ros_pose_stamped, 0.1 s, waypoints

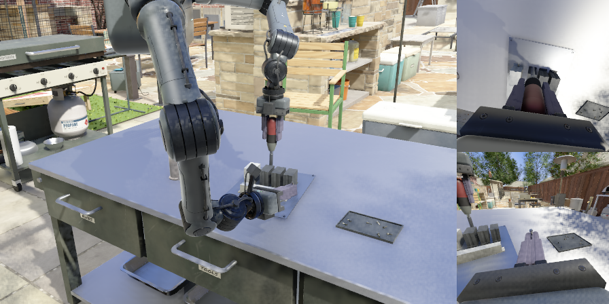R 346 -168 102, 78 63 -5, 62 -75 20, 2. L 319 117 157, -3 -5 -100, 91 -42 0, 34. Base. Camera 212 -1180 601, -2 93 -36, 100 1 -3
right_pose: {position: {x: 0.3458, y: -0.1678, z: 0.1021}, orientation: {x: -0.655, y: -0.310, z: -0.670, w: 0.163}}
right_gripper: {position: 0.0016}
left_pose: {position: {x: 0.3192, y: 0.1171, z: 0.1566}, orientation: {x: 0.842, y: 0.538, z: -0.023, w: 0.012}}
left_gripper: {position: 0.0341}
base: {forward: 0.0000, left: 0.0000, turn_left: 0.000}

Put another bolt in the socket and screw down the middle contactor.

right_pose: {position: {x: 0.3462, y: -0.1677, z: 0.1019}, orientation: {x: -0.655, y: -0.310, z: -0.670, w: 0.163}}
right_gripper: {position: 0.0000}
left_pose: {position: {x: 0.3192, y: 0.1191, z: 0.1566}, orientation: {x: 0.842, y: 0.539, z: -0.022, w: 0.015}}
left_gripper: {position: 0.0101}
base: {forward: 0.0001, left: -0.0001, turn_left: 0.001}
